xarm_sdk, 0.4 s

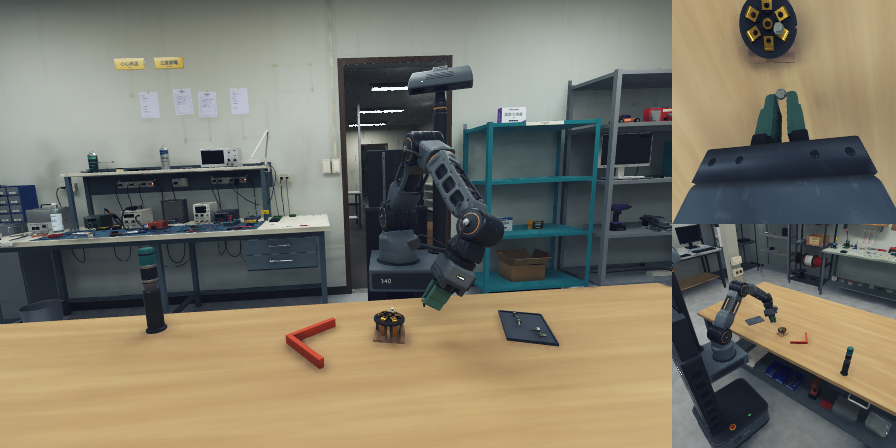R 535 53 81, -6 -49 -87, -99 -7 11, 11. Base. Camera 1251 -54 369, -98 -14 -15, -14 99 -4
arm.set_servo_cartesian([535.5, 52.9, 81.2, 172.5, -28.9, -82.4])
arm.set_gripper_position(98)
base.move(0.0, 0.0, 0.0)

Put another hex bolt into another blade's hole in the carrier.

arm.set_servo_cartesian([545.8, 15.4, 76.4, 179.1, -35.3, -93.1])
arm.set_gripper_position(76)
